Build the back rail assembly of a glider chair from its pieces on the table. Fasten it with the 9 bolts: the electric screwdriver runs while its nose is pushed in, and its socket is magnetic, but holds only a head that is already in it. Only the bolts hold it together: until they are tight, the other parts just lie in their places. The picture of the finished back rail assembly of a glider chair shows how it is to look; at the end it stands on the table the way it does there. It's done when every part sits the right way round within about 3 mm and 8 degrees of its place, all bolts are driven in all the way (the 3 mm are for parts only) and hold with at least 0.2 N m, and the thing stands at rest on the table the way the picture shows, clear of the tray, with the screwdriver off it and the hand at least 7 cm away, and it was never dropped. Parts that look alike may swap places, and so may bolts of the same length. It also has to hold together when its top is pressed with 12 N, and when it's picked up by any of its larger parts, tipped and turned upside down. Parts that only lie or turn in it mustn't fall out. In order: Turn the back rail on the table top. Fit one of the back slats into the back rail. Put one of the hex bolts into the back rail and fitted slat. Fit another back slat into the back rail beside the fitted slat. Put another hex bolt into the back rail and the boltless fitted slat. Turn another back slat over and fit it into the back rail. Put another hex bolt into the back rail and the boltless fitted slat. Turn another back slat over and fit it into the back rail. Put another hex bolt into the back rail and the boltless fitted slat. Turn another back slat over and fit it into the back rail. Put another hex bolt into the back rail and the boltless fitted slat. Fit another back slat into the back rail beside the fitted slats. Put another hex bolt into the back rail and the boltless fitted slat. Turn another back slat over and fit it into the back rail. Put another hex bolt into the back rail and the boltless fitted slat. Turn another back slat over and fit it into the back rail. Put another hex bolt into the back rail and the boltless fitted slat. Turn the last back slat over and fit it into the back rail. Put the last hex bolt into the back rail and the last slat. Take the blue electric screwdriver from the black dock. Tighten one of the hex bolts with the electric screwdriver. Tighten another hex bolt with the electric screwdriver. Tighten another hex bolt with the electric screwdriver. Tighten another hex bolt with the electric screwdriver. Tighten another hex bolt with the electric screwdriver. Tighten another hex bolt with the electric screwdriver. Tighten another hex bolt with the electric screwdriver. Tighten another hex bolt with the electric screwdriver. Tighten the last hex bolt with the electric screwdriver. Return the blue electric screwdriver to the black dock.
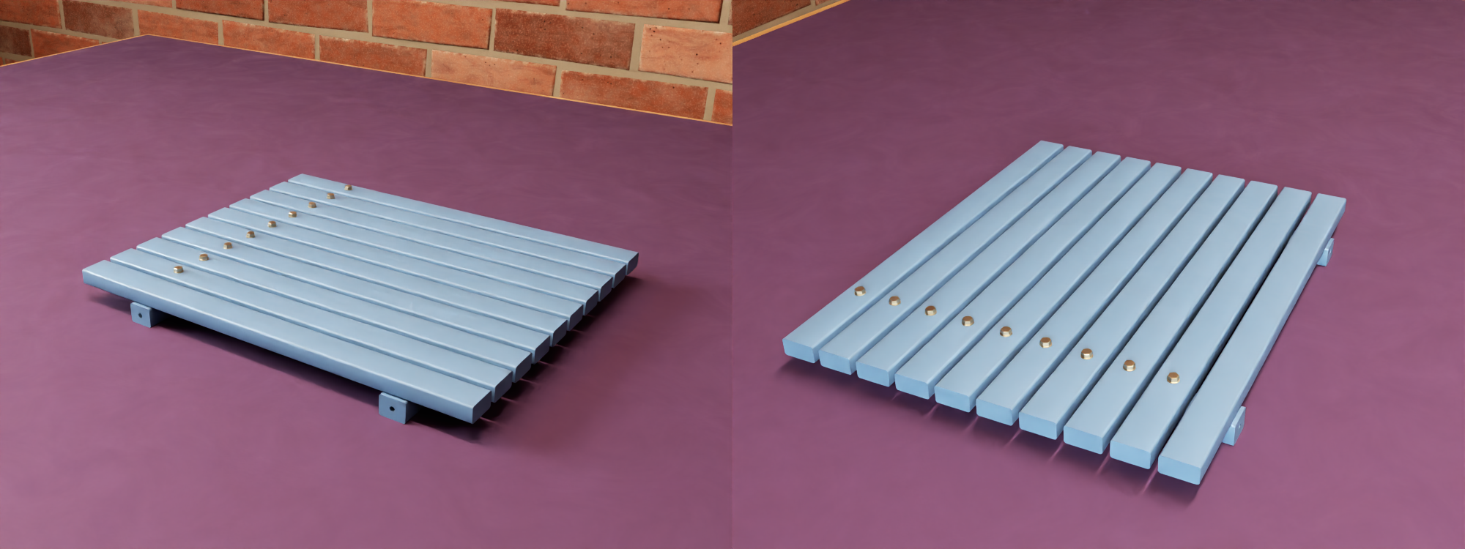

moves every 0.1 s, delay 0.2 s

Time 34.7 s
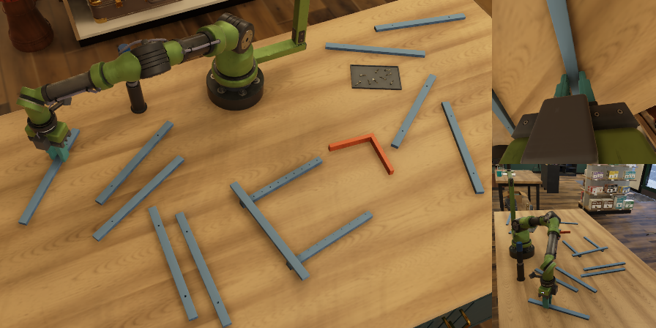C555 R370787462500600500404500526021e443704468

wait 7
R500497500
R500492500
R500485500
R501479499
R505474498500499500500
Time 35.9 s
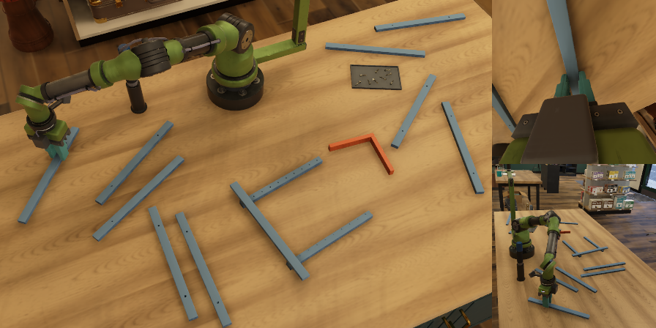C555 R370784462500600500404500527021e444703469

R511474496500498500500
R521478493500496501500
R532483490500495502500e535479493
R541489486501493503500
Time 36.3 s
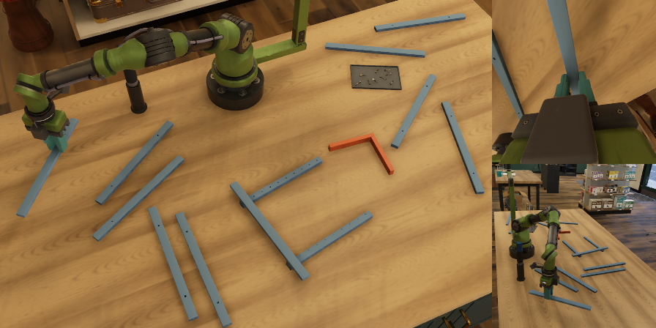C555 R375773460499600500403499523021e450695469

R546495484501492503500
R548497484501491503500
R549497485500491503500
R549498486500491503500
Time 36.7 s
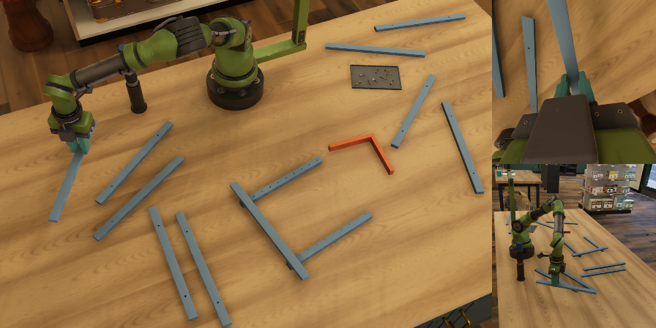C555 R395770453494600501401494511021e470685467

R548499486501491502500e542487507
R549499485500492502500
R549498484500492503500
R549498483500491503500
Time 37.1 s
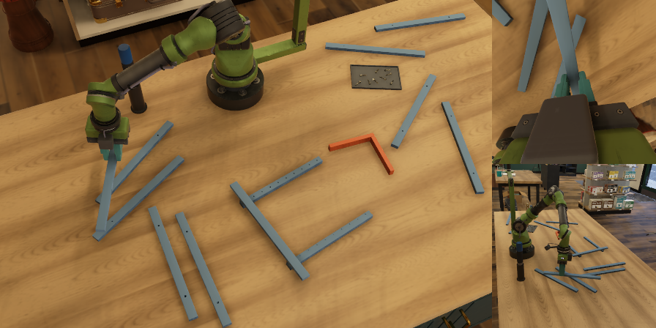C555 R417769447489599499401489498021e489678471

R549499483500491503500e537494514
R549499484500491503500
R549499485499491503500
R548501485499492502500
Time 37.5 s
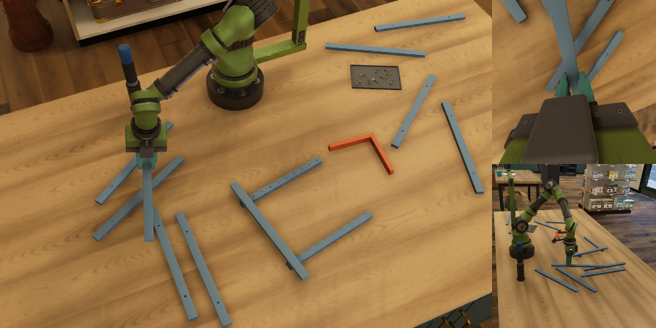C555 R439768439484599498403484484021e506675478

R548502484500492502500e530503514
R548501484499491503500
R549501485499491503500
R549502485499491503500
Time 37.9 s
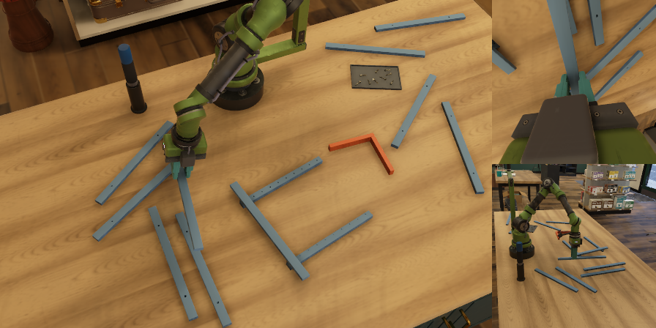C555 R460769432480598494406479472021e519675485

R549502484499491503500e526509514
R549502485499491502500
R549502485498491502500
R548504485498491502500e522512511
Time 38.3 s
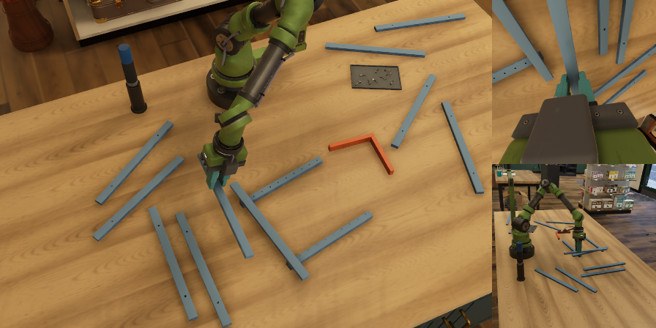C555 R482770426476597490412474459021e531678492

R546507486498492502500
R538509488499493502500
R529510490499495501500
R517508494499497500500
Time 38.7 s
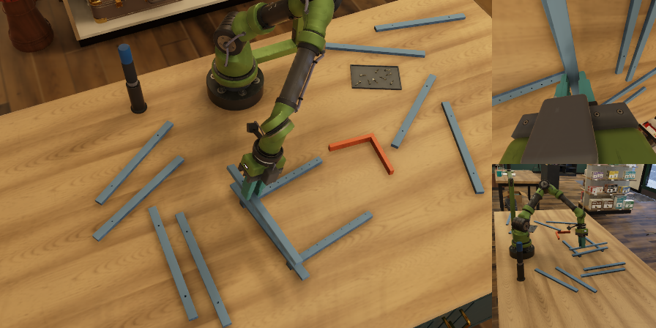C555 R502772420474595484419470449021e540684495

R508506498
R502503499
hold
R500500500
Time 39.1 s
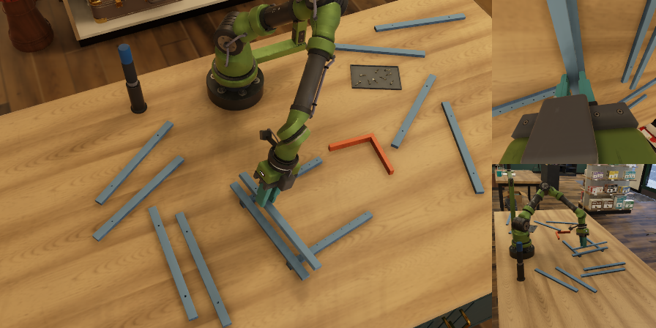C555 R507775418475595483420469448021e542686495

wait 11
R500504501
R499508503
R499512504
R500513504500501500500
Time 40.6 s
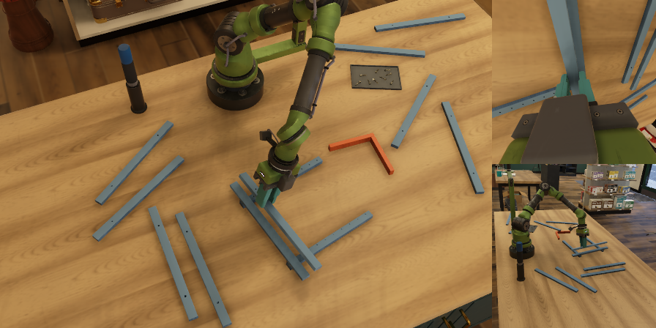C555 R507777418475595483421469447021e542687495

R500510503
R500507502
R500504501
R500502500
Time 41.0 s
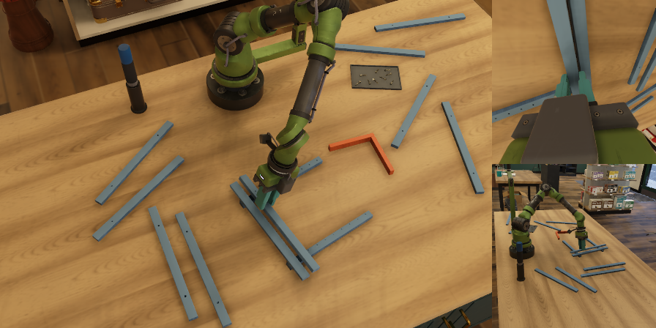C555 R507782420474595483420469448021e543688494

hold
R500501500
hold
R499501500500500500507
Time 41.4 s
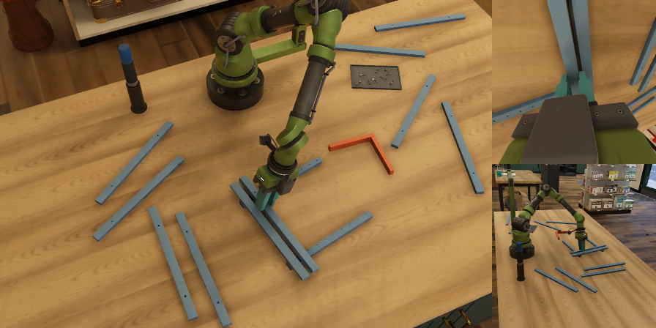C555 R507783420474595483420469448021e543688493

hold
hold
hold
hold
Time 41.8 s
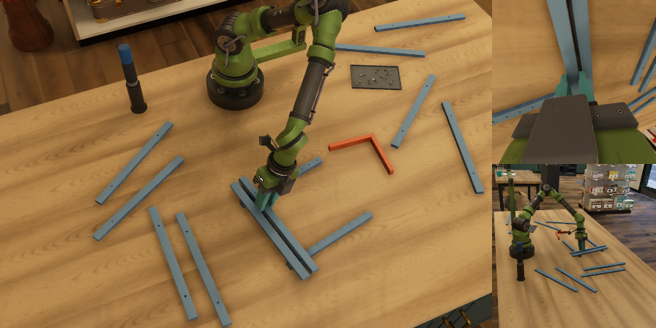C555 R507783420474595483420469448021e543688493

hold
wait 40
R500499500
R500496500
R501491501
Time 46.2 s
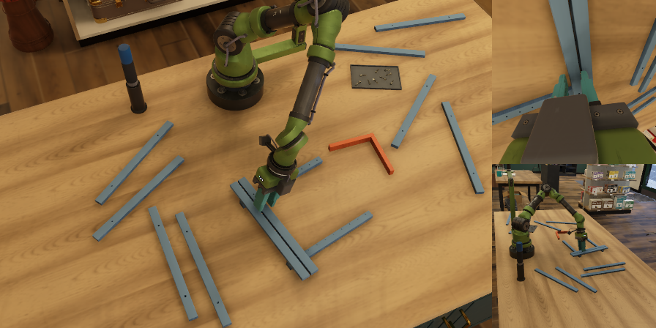C555 R507783420474595483420469448028e543688493

R503485503501498500500e500494509
R507482508501495500540
R513482516501489499540
R518484524501484499540
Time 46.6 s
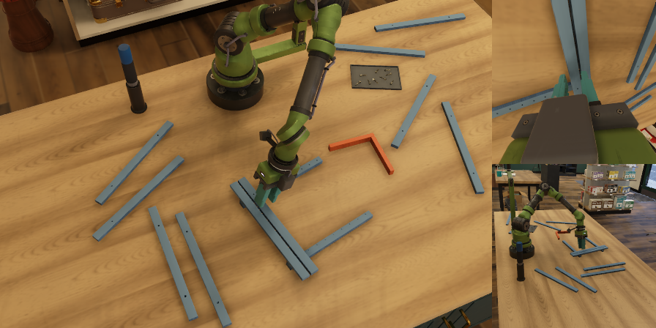C555 R508777422475595483422470445028e542685497

R523489532502480499540e480470533
R528493537503477498540e467466531
R531496539503475498539e460467525
R532498539503475498500e454471517
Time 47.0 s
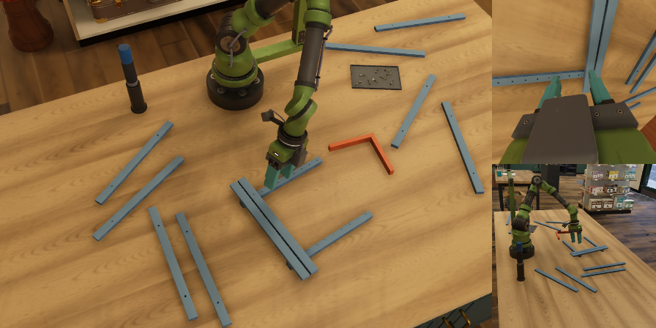C555 R518771435483596479441473424069e532672511

R531499539503475498500
R531499539503475499500
R531499540503475499500
R530499540504475499500e472492501
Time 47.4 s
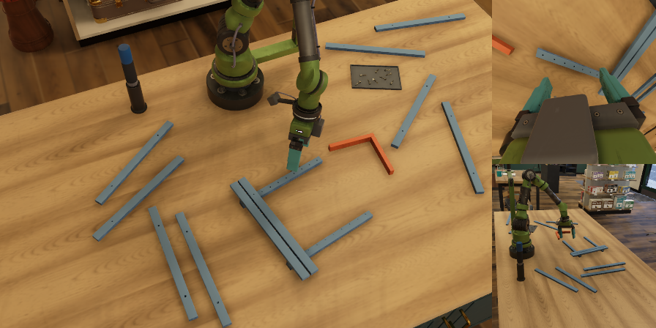C555 R533771453494597479475478406094e514661517

R531499539504475500500e481495499
R531499539503475500500
R531499539503475500500e494499500
R531499539504475501500
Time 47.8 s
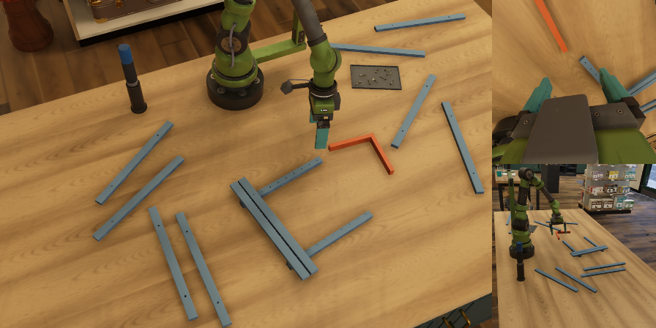C555 R546770471502598482513482402094e505659518

R531500538504475501500
R531501539504475501500e508502499
R531500539503475501500
R531498540503475502500
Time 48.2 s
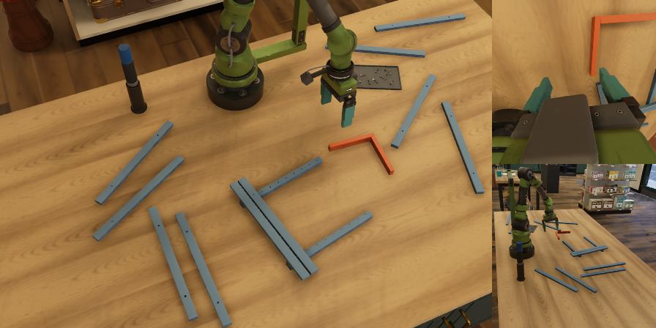C555 R560770488506599489550488414094e506659518

R531498541503475502500e515504498
R531498540503475502500
R530498538502475502500
R530498539502475502500
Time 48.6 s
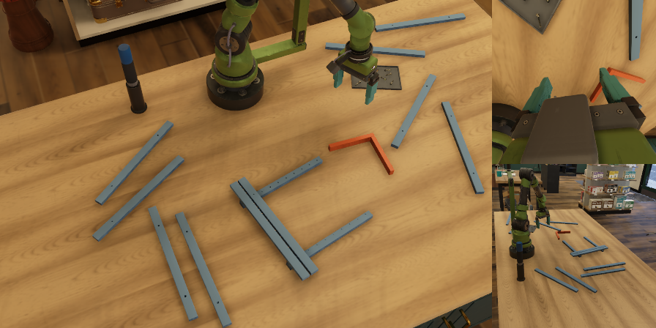C555 R574769506505600495579493440094e513661518

R531498540502475502500e524511496
R531499540501476503500
R528498535501479502500e525514495
R523497529501482502500
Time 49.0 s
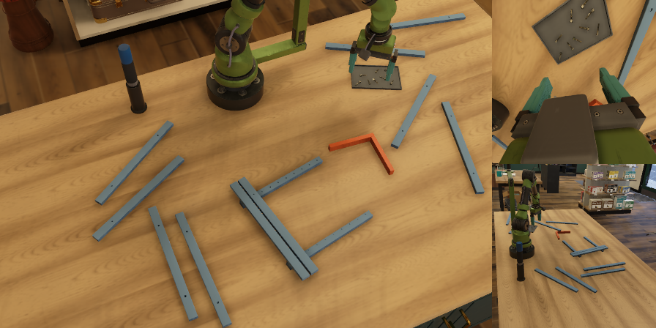C555 R588768524502600499597498474094e524666517

R516498518501488501500
R509499511501493500500e509506497
R504500504500497500500
hold
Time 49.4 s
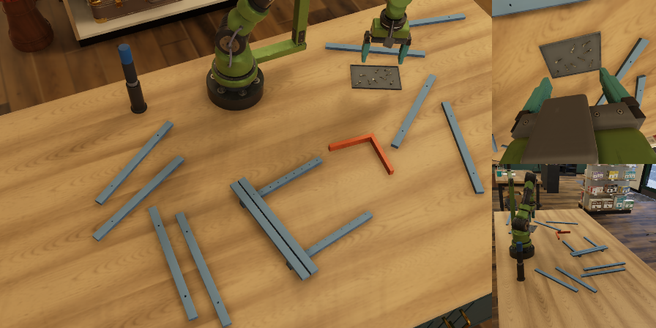C555 R595768533500600500600500494094e531670516

R500500500
hold
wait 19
R500501500501500500460
R500502501504502500460
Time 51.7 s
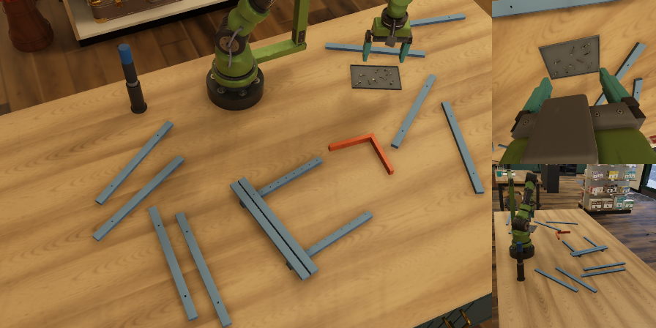C555 R595768533500600500600500495094e531670516

R500505503508505499460
R501509507514509498500
R501512509520513497460
R501515511525516495460
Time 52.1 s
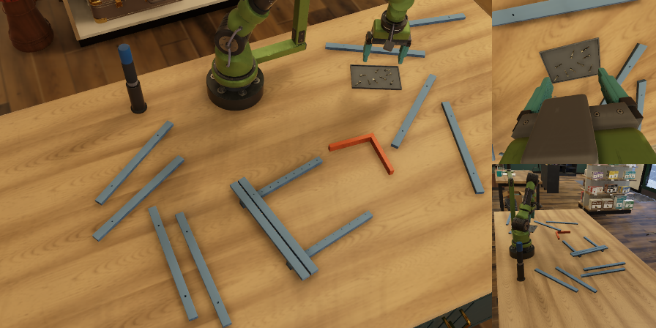C555 R596770535502599513599500487075e531671512

R502516511526517493460
R502515510524516492464
R501512509520514492500
R500508506514511493500
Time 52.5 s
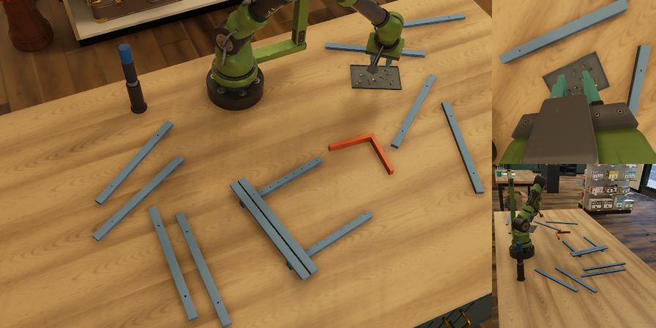C555 R596777539518587546593500463018e530675496

R500504503509506495500
R500502502504503498500
hold
hold
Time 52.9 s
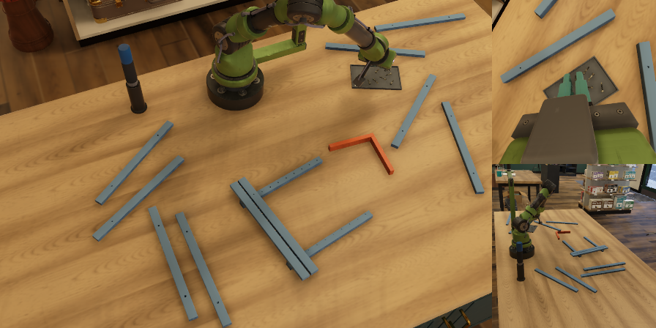C555 R597779541530578555588500452011e529681485

hold
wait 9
R500502500
R500506500
R499509500500499500500
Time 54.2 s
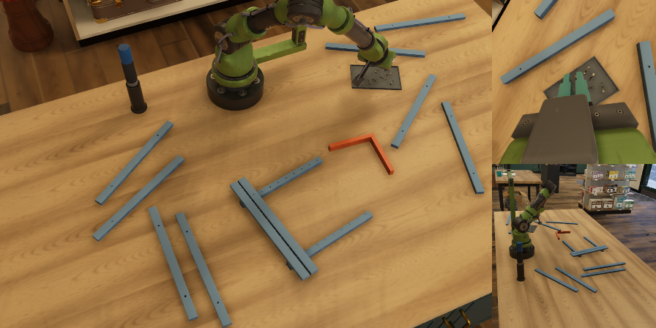C555 R597779541530578555588500452011e529681485

R499512500
R500512500
R500509500
R500505500
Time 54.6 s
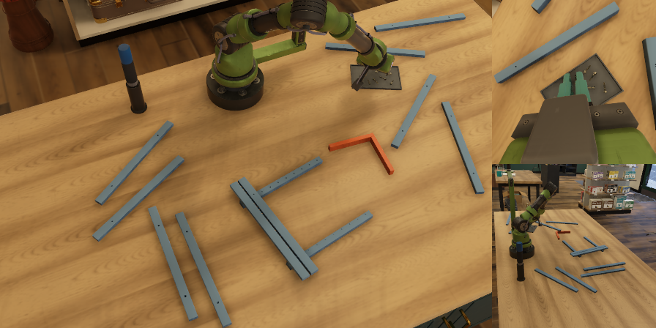C555 R596784541530578555588500453011e531684483

R500504500
hold
hold
hold
hold
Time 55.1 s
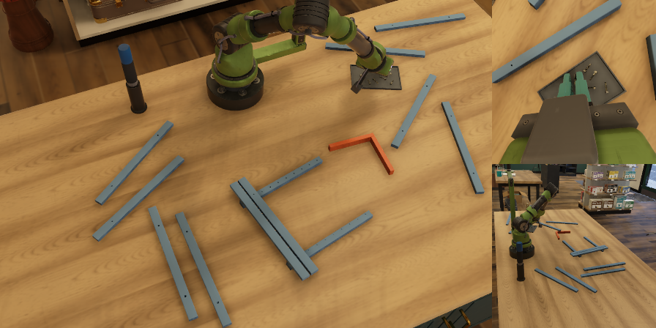C555 R596786541530578555588500453011e532685483

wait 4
R500502501
R500502501500500500496
hold
hold
hold
R501502501500500500497
hold
hold
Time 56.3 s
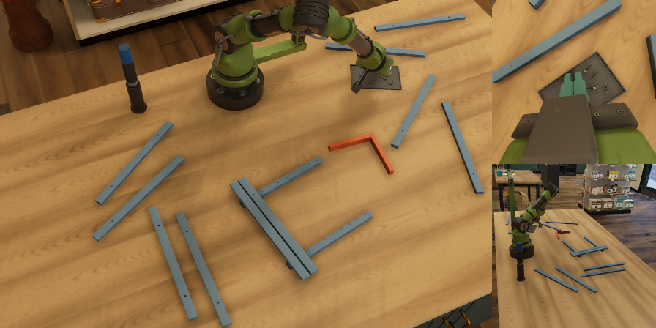C555 R596786541530578555588500453006e532685483

R500502500500500500507
hold
hold
hold
